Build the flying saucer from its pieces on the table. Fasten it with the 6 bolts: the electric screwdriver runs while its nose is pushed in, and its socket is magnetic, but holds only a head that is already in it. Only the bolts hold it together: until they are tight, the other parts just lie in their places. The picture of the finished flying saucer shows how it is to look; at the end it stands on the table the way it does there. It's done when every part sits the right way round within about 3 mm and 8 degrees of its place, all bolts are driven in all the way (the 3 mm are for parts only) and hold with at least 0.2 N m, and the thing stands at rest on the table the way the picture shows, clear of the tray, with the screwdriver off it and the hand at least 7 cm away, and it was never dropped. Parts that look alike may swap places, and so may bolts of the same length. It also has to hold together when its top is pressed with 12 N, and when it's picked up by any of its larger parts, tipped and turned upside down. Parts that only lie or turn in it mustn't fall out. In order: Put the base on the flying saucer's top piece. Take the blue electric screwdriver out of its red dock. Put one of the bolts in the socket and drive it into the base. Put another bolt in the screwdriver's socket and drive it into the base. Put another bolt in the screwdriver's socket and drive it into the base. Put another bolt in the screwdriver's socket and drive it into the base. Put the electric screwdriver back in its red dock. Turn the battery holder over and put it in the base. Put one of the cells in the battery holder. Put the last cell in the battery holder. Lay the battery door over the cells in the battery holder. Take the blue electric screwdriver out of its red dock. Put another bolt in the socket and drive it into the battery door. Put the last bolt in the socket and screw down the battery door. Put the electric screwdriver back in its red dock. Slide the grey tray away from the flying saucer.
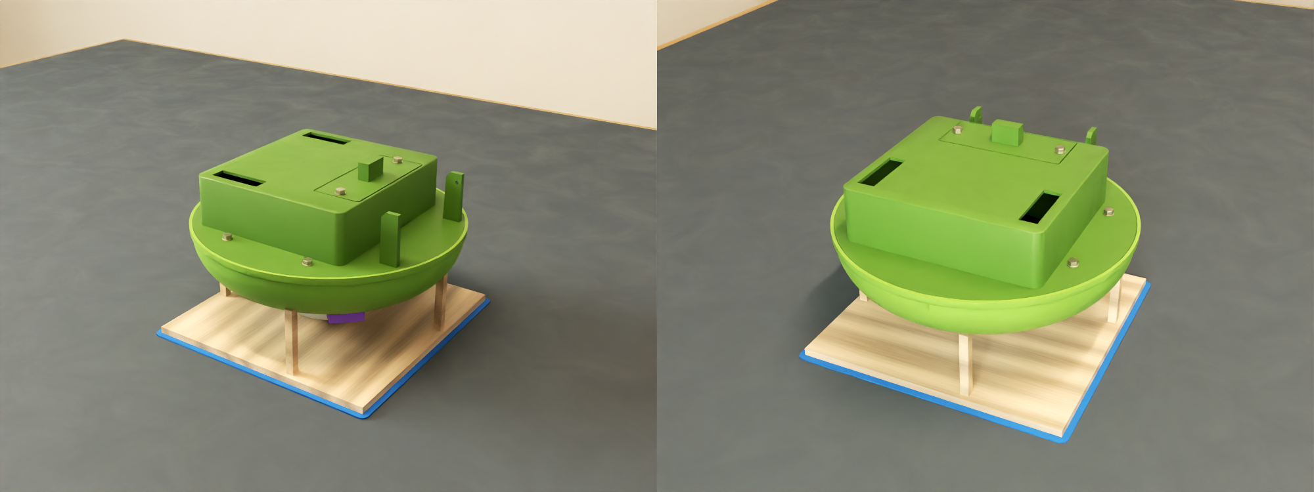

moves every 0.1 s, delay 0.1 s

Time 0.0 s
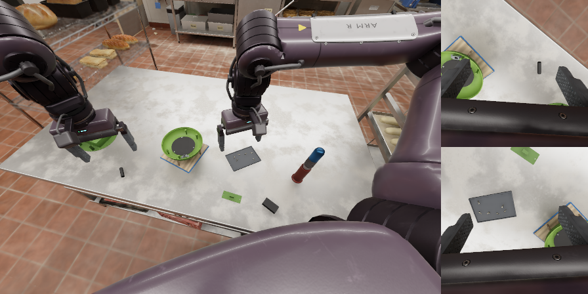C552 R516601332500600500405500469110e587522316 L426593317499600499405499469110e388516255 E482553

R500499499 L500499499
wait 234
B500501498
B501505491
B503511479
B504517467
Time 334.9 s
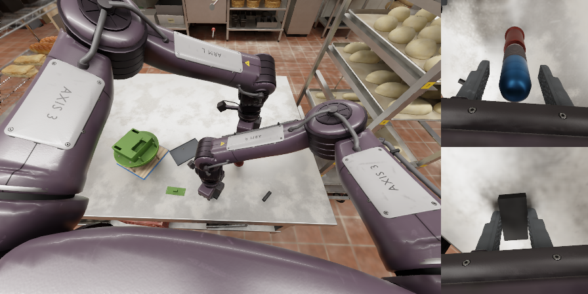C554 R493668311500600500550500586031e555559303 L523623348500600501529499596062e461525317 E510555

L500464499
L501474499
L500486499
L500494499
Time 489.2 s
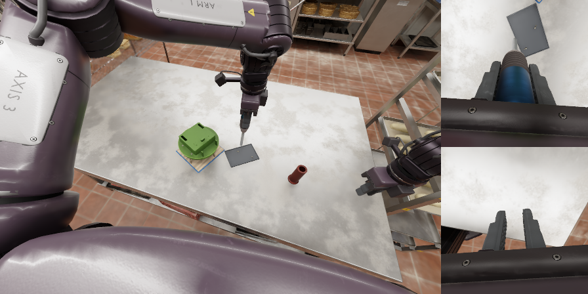C554 R613627297500600500600500500020e631545227 L522600349500600501517499599034e457514314 E510555

hold
hold
hold
hold
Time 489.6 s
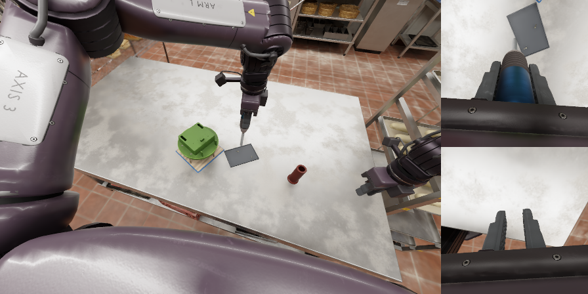C554 R613627297500600500600500500020e631545227 L522600349500600501517499599034e457514314 E510555

hold
hold
hold
hold
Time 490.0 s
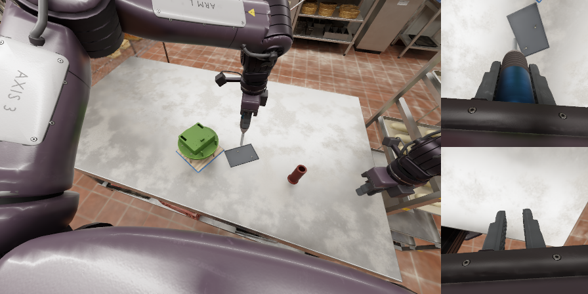C554 R613627297500600500600500500020e631545227 L522600349500600501517499599034e457514314 E510555

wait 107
B500502500
B501510499
B503522498
B503528498
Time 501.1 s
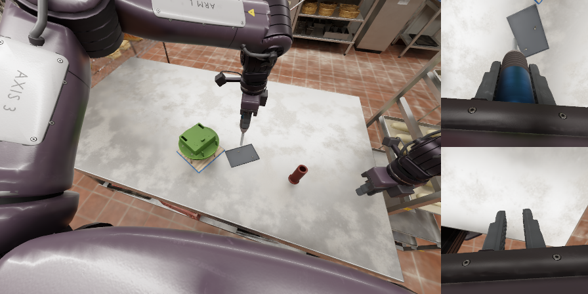C554 R612627297500600500600500500020e630545228 L521600349499600501517499599034e456514314 E510555

B503523499
hold
hold
hold
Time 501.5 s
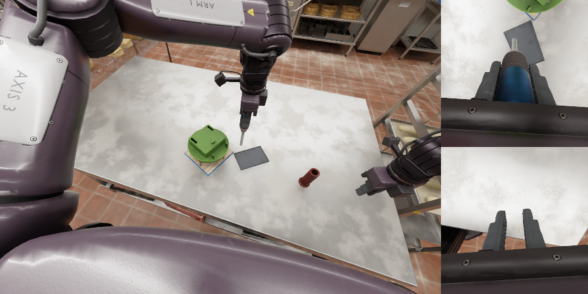C555 R614626296501600500600499500020e634545226 L523600348501600500517500599034e460514313 E510555

hold
hold
hold
hold
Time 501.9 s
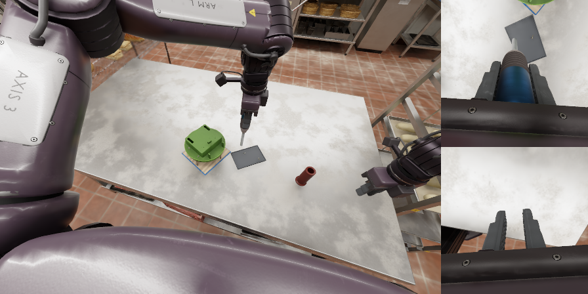C554 R613627297500600500600500500020e630545228 L521600349499600501517499599034e456514314 E510555

hold
hold
hold
R499499499
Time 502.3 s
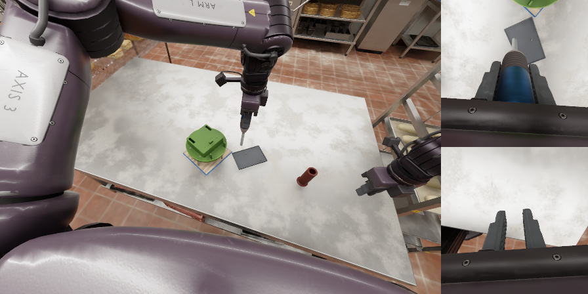C554 R613627297500600500600500500020e631545227 L522600349500600501517500599034e457514314 E510555

hold
L496498500
hold
hold
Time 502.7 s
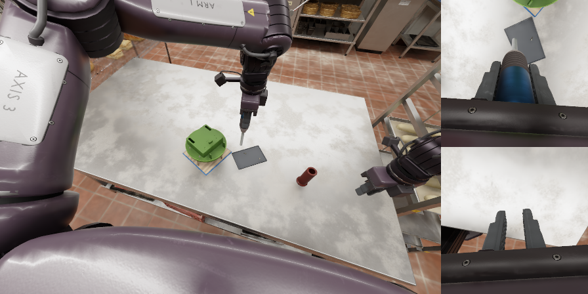C554 R613627297500600500600500500020e631545227 L522600349500600501517499599034e457514314 E510555

hold
hold
hold
hold
hold
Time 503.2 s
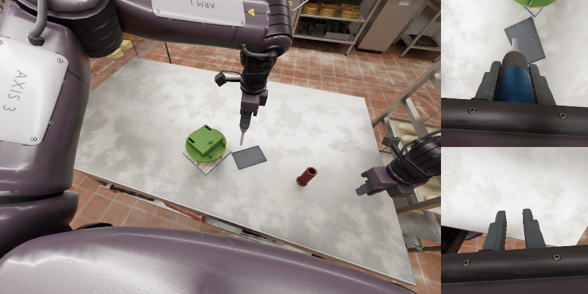C554 R613627297500600500600500500020e631545227 L522600349500600501517499599034e457514314 E510555

hold
hold
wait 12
R496500501500502500500 L495498497
R491502505500505500490 L490497496
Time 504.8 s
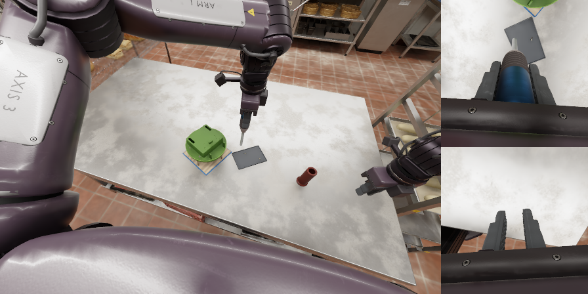C554 R613627297500600500600500500020e631545227 L522600349500600501517499599034e457514314 E510555

R482506511500511500500 L480495494e484492498
R473509518500517500500 L468494491e474486495
R466512524500522499500 L459492487
R461515528501525499500 L454492485
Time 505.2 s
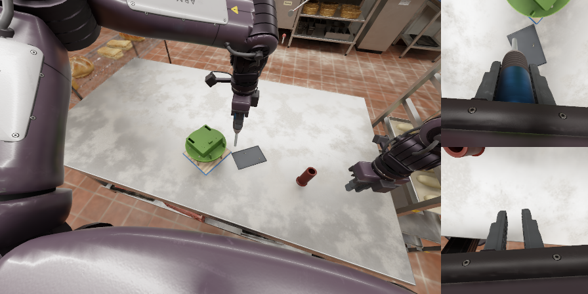C554 R606630302500600499599500484011e630541236 L513599347500600501517499599034e448511313 E510555

R459516530501527500500 L453491485e458494490
R460516530501527501500 L453492485
R460516530501527500500 L457492485
R459516529501527500500e474504549 L462493486
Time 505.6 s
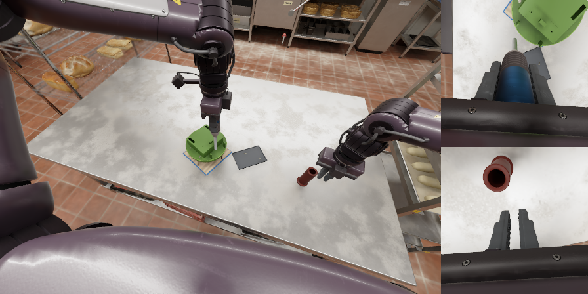C554 R590637315501600499585499447010e625538258 L494596340500600501517499599034e428508308 E510555

R459517530500527500500 L471494490
R460517531500528500500 L481496494
R461517530501528500500 L490497497
R462516530501527500500 L497498498
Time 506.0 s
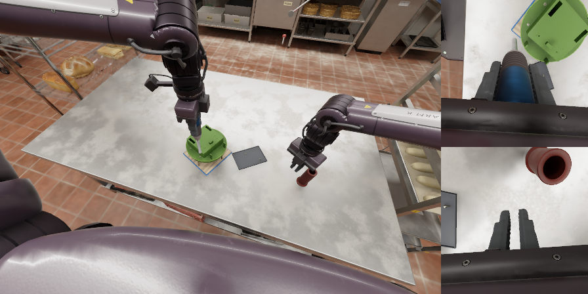C554 R572646329501600499555498417010e612542278 L482595336500600501517499599034e416508304 E510555

R461516530501527501500
R460515530501527500500
R460515530501527500500e454519527
R460515530501527500500 Le503499499
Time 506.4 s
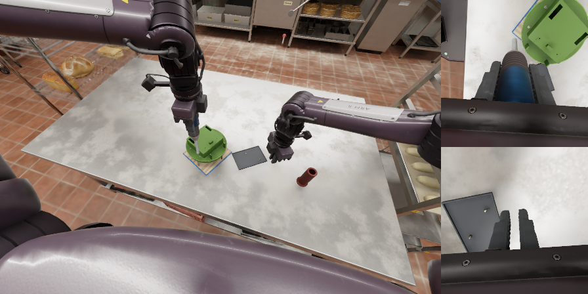C554 R554653343500600499517499401010e596551292 L481595336500600500517500599034e415508303 E510555

R462516529501527500500
R464517527500526500500
R469514524501521500500
R476514517501516500500
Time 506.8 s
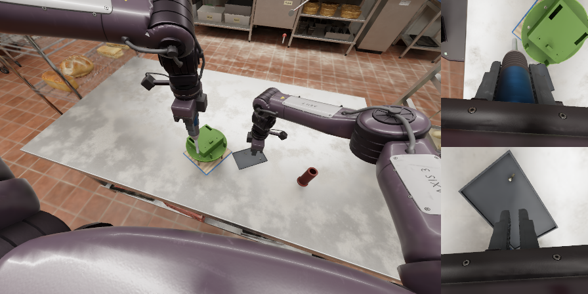C554 R537660357500600499476499403010e574560300 L481594336500600501517500599034e416507302 E510555

R486510510501510500500
R494506503501505500500 L501498498
R499503500
hold
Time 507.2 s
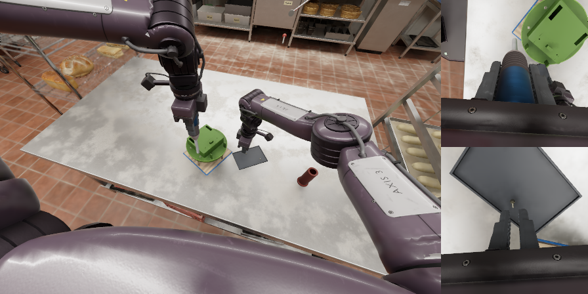C554 R530665362500600499459499409010e560566301 L481594336500600500517500599034e416507302 E510555

hold
hold
hold
hold
hold
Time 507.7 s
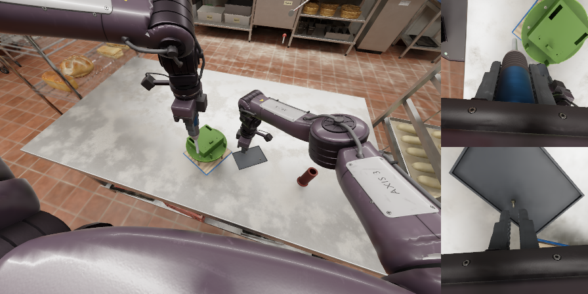C554 R530666363500600499459500409010e560566301 L481594336500600500517500599034e416507302 E510555

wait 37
R502500497
R504502497
R505504496
R506505495
R506506495
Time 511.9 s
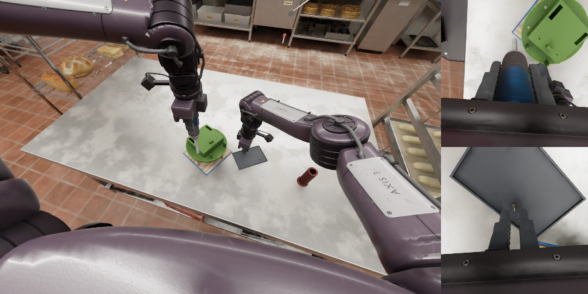C554 R531667362500600500459500409010e561567301 L481594336500600500517500599034e416507302 E510555

R505506496500499500500
R504505497
R502504497
R501503498
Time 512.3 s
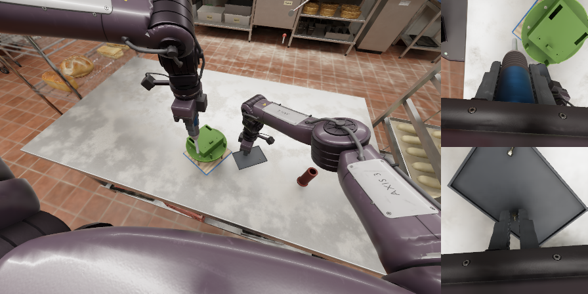C554 R532670362500600499460499408010e561568301 L481594336500600500517500599034e416507302 E510555

R500501498
hold
hold
R501499498500500500490
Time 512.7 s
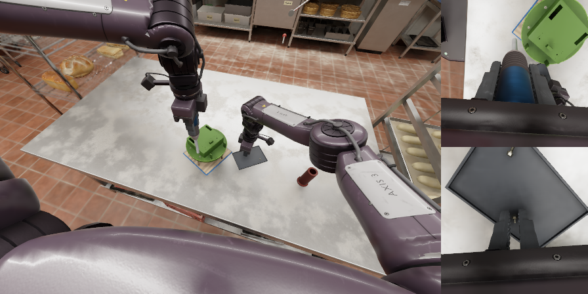C554 R532671362500600499460499408010e561569301 L481594336500600500517500599034e416507302 E510555

hold
hold
hold
hold
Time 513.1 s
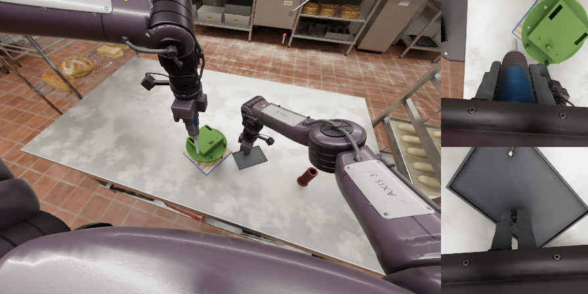C554 R533671362500600499460499408006e560569301 L481594336500600500517500599034e416507302 E510555

R501499497
R501499496
R502498494
R503498493
R503499494
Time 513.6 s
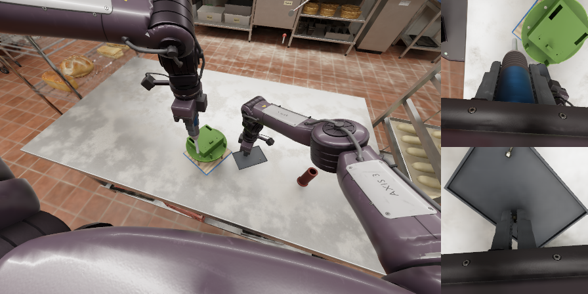C554 R533671361500600499460499408006e562569301 L481594336500600500517500599034e416507302 E510555

R502499495500500500515
R501499496500500500504
hold
R501498498
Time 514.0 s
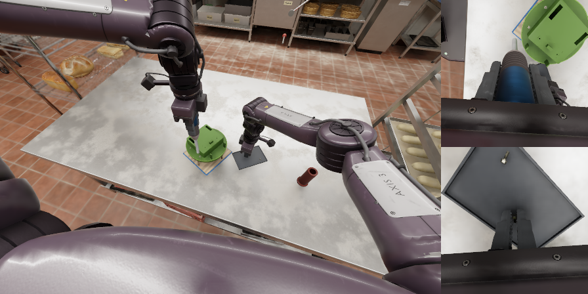C554 R533671359500600499460499408006e564568300 L481594336500600500517500599034e416507302 E510555

R501496498e496496501
R500493499
R498491499
R496491499
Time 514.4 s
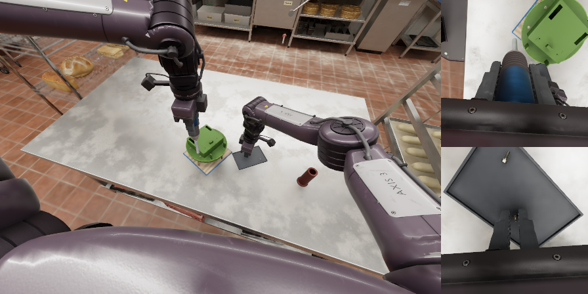C554 R533670360500600499460500408010e564567301 L481594336500600500517500599034e416507303 E510555

R495491500
R495493500
R497495500
hold
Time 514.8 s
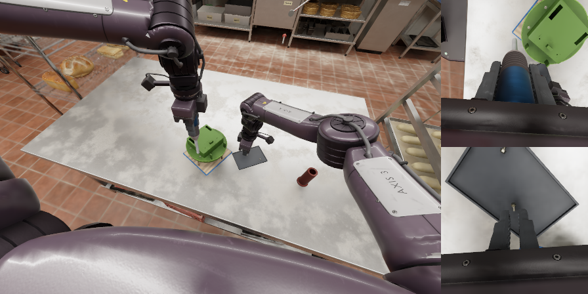C554 R531667360500600499460499408010e563565301 L481594336500600500517500599034e416507303 E510555

hold
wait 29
R501500498
R501502498
R501505498500499500500
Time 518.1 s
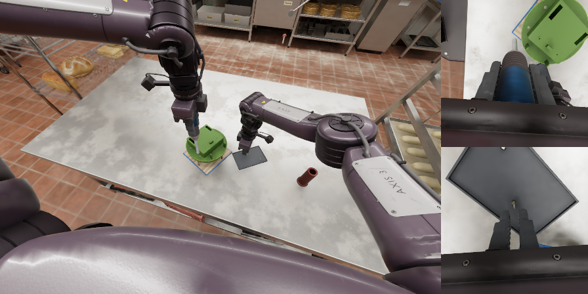C554 R530667361500600499460499408010e563565301 L481594336500600500517500599034e416507303 E510555

R501508498
R501508498500499500500
R501507498
R500505497501499500500
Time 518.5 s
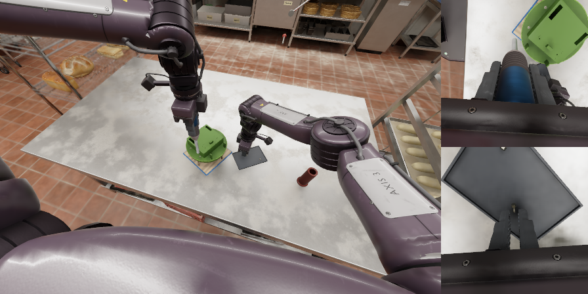C554 R530670361500600499461499408010e560567301 L481594336500600500517500599034e416507303 E510555

R501503498
hold
hold
hold
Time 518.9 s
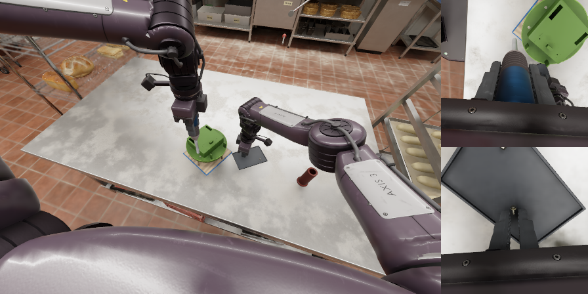C554 R530672361500600500462500407010e560569301 L481594336500600501517499599034e416507303 E510555

R502500498500500500490
hold
hold
hold
hold
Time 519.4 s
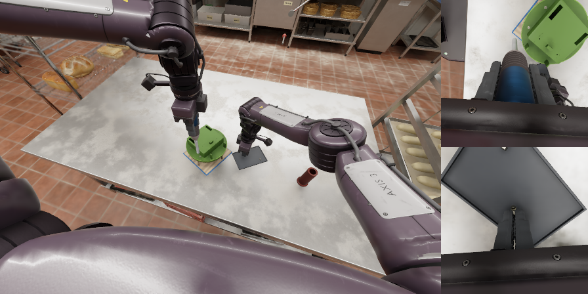C554 R530672361500600500462500407002e560568301 L481594336500600500517500599034e416507303 E510555

hold
hold
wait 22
L503498500
R501498497 L507497503
